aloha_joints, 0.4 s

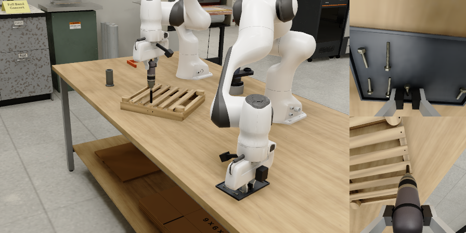R joints 23 24 21 104 -10 54 -66, 536 74 227, 0 1 -100, 91 41 0, 35. L joints -21 46 -18 103 23 34 52, 563 755 16, 0 0 -100, -97 -25 0, 10. Camera 1286 1488 658, -49 -79 -38, -86 52 3
[-0.363, 0.801, -0.309, 1.805, 0.399, 0.594, 0.905, 0.13, 0.403, 0.415, 0.370, 1.815, -0.173, 0.934, -1.144, 0.43]

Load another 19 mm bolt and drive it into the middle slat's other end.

[-0.363, 0.802, -0.310, 1.805, 0.399, 0.594, 0.905, 0.25, 0.404, 0.424, 0.369, 1.819, -0.176, 0.923, -1.142, 0.00]
